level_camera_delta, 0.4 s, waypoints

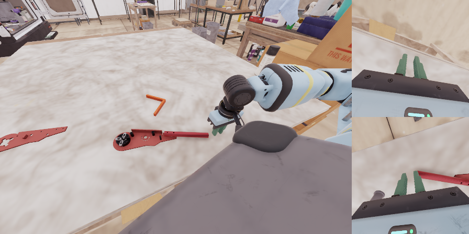R 176 415 278, -1 100 0, -93 -1 -37, 18. L -508 420 -118, 0 100 0, -86 0 -51, 18. Base. Head -35 49. Camera 485, 0 76 65, 100 0 0

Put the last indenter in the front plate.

R636498510500542499500 L500500500500500500500 B500500500 E501500
